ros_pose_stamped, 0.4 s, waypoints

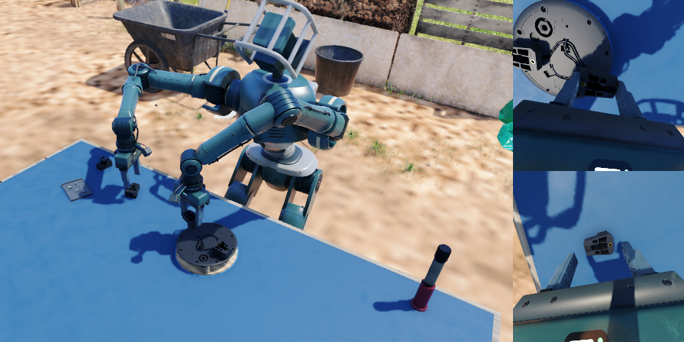R 389 -370 77, 0 5 -100, 95 30 2, 74. L 471 -46 108, 0 -2 -100, -19 -98 2, 56. Base. Camera 1257 552 980, -74 -36 -57, -48 87 7
right_pose: {position: {x: 0.3893, y: -0.3697, z: 0.0773}, orientation: {x: -0.592, y: -0.806, z: -0.020, w: 0.012}}
right_gripper: {position: 0.0741}
left_pose: {position: {x: 0.4713, y: -0.0457, z: 0.1080}, orientation: {x: 0.995, y: -0.095, z: 0.000, w: 0.009}}
left_gripper: {position: 0.0559}
base: {forward: 0.0000, left: 0.0000, turn_left: 0.000}

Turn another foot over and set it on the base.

right_pose: {position: {x: 0.3891, y: -0.3756, z: 0.0585}, orientation: {x: -0.588, y: -0.809, z: -0.004, w: 0.001}}
left_pose: {position: {x: 0.4713, y: -0.0465, z: 0.0878}, orientation: {x: 0.995, y: -0.095, z: 0.004, w: 0.001}}
left_gripper: {position: 0.0468}
base: {forward: -0.0001, left: -0.0001, turn_left: 0.000}
